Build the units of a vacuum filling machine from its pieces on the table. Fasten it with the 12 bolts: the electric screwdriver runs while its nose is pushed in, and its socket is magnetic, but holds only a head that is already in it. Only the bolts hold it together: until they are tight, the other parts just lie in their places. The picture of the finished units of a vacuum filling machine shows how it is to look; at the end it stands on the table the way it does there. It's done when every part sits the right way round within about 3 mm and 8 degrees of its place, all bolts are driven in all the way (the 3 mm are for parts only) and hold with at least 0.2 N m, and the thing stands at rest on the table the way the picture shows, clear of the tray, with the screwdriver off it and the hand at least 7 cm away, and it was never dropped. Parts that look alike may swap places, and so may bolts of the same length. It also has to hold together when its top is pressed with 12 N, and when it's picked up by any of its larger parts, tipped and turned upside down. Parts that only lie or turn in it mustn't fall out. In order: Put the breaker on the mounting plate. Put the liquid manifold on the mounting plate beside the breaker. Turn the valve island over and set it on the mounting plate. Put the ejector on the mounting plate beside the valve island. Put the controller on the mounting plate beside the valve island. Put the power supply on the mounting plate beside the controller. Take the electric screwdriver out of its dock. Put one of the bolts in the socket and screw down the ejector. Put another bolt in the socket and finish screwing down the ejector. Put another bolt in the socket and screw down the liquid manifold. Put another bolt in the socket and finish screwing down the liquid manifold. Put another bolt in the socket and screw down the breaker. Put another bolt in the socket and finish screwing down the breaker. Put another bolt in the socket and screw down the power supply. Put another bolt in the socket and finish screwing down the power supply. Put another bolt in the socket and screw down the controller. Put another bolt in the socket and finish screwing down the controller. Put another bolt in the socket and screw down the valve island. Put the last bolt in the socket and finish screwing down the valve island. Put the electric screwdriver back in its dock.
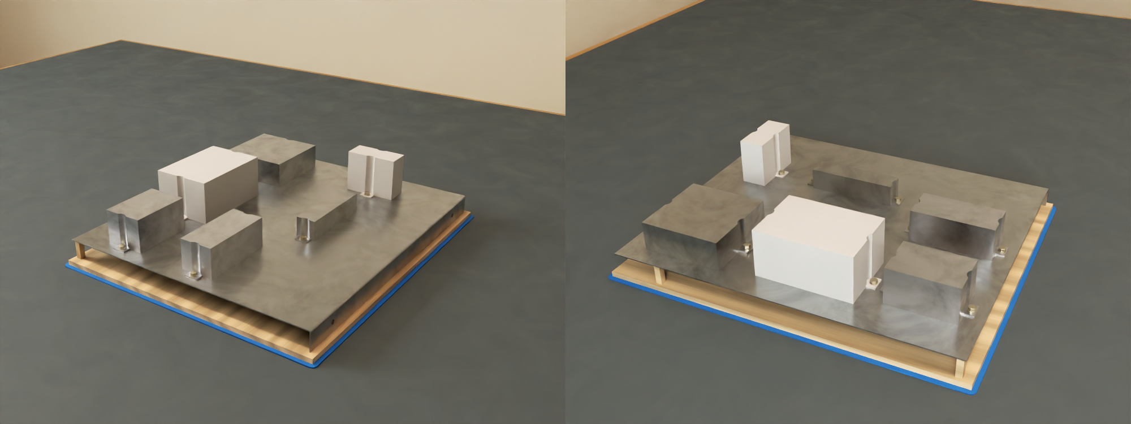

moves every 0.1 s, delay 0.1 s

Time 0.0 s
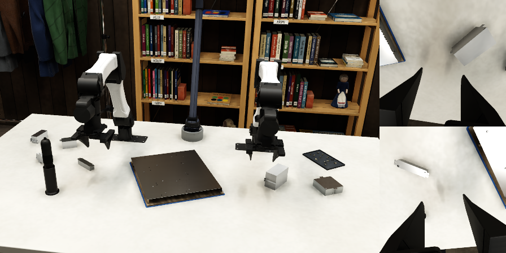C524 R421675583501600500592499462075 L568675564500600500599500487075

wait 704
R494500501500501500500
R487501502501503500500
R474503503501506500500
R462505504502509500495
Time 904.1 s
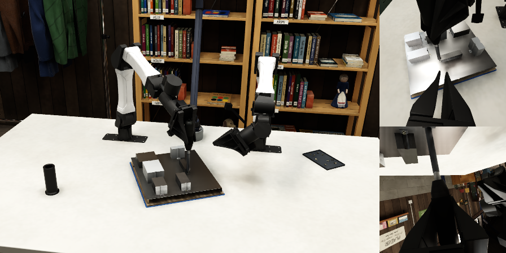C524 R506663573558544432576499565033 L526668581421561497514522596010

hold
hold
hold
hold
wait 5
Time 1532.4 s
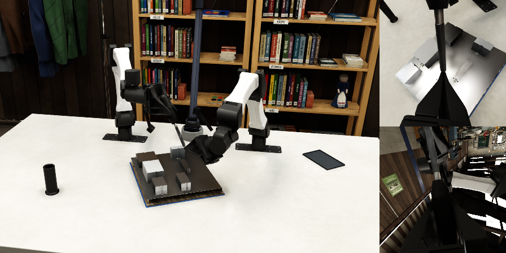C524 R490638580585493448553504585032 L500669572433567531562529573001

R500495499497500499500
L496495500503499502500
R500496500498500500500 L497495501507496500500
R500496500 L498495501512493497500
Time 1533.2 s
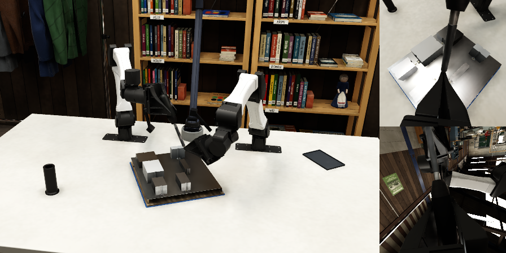C524 R490638579585492447553504585032 L500668572435567535555509583001

R500498500501503498500 L498493503506493501500
R500498500504508497500 L497492502502493504500
R500499499505511496500 L496492502500493506500
R500499499505511496500 L497493502499493506500
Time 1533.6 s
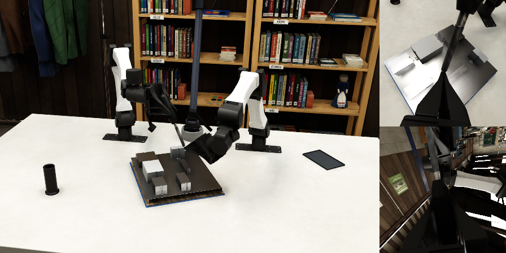C524 R490638579580493441560500580032 L500668573433567531547506588001

R500499499505511496500 L497493502498494507500
R499498499505511496500 L497492502498494507500
R499499499505511495500 L497492503498494507500
R499499499505511495500 L497492503498494506500
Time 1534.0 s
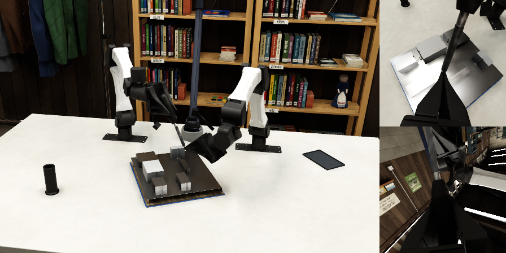C524 R490638579570493429570491571032 L500669573428566522539512591001

R500498500505511496500 L496492503498494506500
R500498500504511496500 L496492503498495506500
R500499500505511496500 L496492502498495507500
R500499499505511495500 L496492502498495507500
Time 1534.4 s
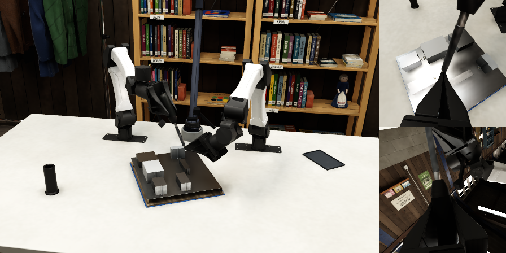C524 R489638579559495419579484559032 L500669573425565513531517594001

R500499499505511495500 L496492502497495507500
R500499500505510495500 L497492502497495506500
R500499500505510495500 L497491502497495506500
R500498500504510495500 L497492502497495506500
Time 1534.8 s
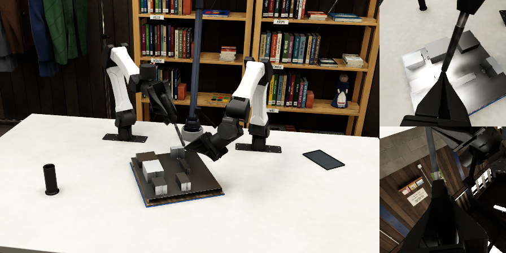C524 R489638578546498411586475545032 L500668573422563504522521595001

R500492499501507495500 L499498499497496503500
R501486498497504495500 L502503497498497500500
R501485498 L503505497
R501485499495500496500 L503505498
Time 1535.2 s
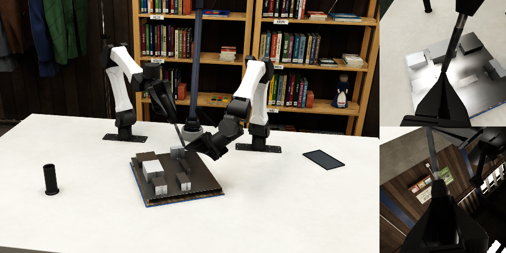C524 R488638578540500408588473538032 L500669572421562500518524595001

L502504498
R501484499
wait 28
L501502498500499499515
R501484499 L500501499500500500509
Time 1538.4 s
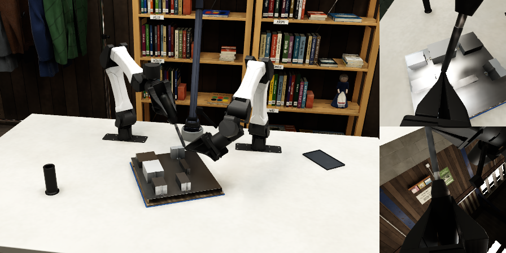C524 R488639578540500408588473539032 L500669572421561500518524595001

L500501500
L500500500499500500500
R501483499
R500481499 L501501499
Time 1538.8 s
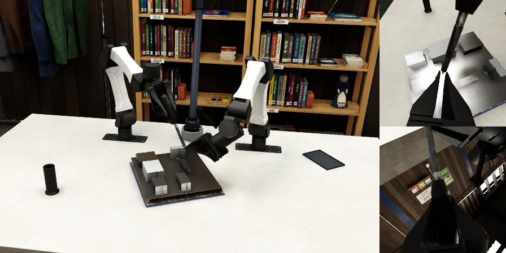C524 R489639578540500408588473539032 L500669572421561500518524595010

R500481491496500499500 L503502499500500500500
R502482477499500504500 L507502498
R503487461502500509500 L511499498
R501494448503501513500 L515496500
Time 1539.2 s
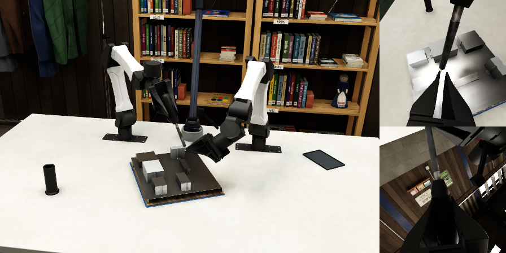C524 R490638572543508410589477540032 L502670571421561498517525595010

R495498441503502515500 L515494503
R495502442504501513500 L511494502
R492507443505500512500 L507496500
R489511444506499510500 L503498500
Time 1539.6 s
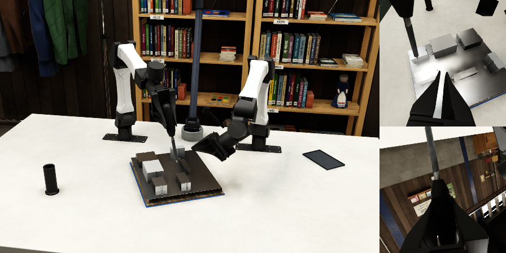C524 R488643552538526411593492537032 L507668571421561500518524595010

R488515449506498509500
R487518455506498507500
R489519466503498505500
R495516479500499502500
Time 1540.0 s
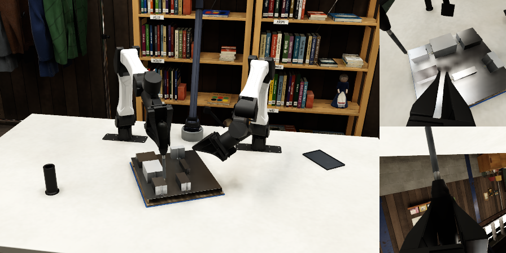C524 R483654536536541416592499539032 L507668571421562500518524595010

R500512490
R503507494
R504503495
R504497494
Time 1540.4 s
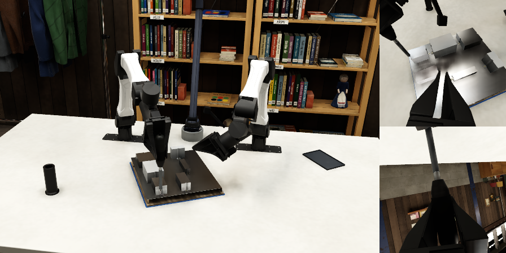C524 R483661535535544417592499539032 L507668571421562500518524595010

R504493494
hold
hold
R502488494
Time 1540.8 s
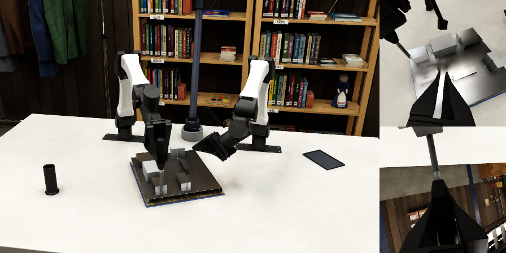C524 R483663536535544417592499539032 L507668571421561500518524595010

hold
hold
hold
hold
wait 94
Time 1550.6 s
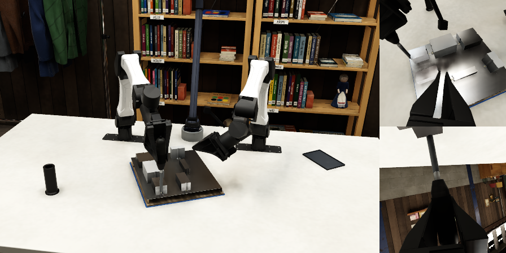C524 R483663536535544417592499539032 L507668571421561500518524595010

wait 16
L500499501500500500504
R503489496 L502500500498501499500
R503490499 L506502499496502498500
R502491500494500499500 L510504499492504495500
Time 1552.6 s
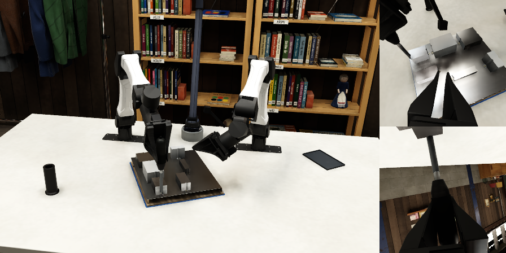C524 R483663536536544417592499539032 L508668571422562499520526595014

R502491498 L515505498488505493503
R502492497 L519506499486507491500
R502493497 L522507500485509490504
R502493497 L524507500485510490500
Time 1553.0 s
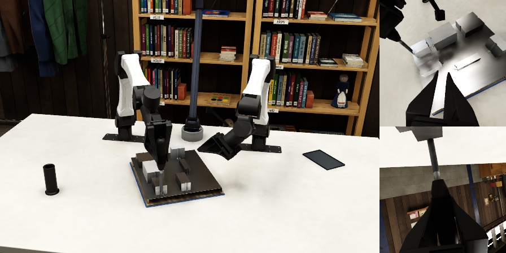C524 R483664537535542416592500539032 L514670571429570495531538587021

R502494496 L525506500485510490503
R502494496 L526506501486511489500
R501494496 L526506503487511488503
R501494497 L527506504488512488500
